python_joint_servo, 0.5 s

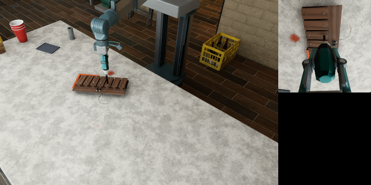R joints -18 90 188 188 0 -89 71, 849 258 182, 1 1 -100, 80 60 2, 33. Torso joints 685. Base. Camera 1465 1122 936, -52 -51 -68, -70 72 0
arm.servo_j([-0.311, 1.564, 0.188, 0.188, 0.006, -1.549, 1.239])
arm.gripper.move(0.033)
torso.move(0.685)
base.move(0.000, 0.000, 0.000)

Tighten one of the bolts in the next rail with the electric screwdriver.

arm.servo_j([-0.311, 1.567, 0.188, 0.188, 0.006, -1.551, 1.239])
arm.gripper.move(0.015)
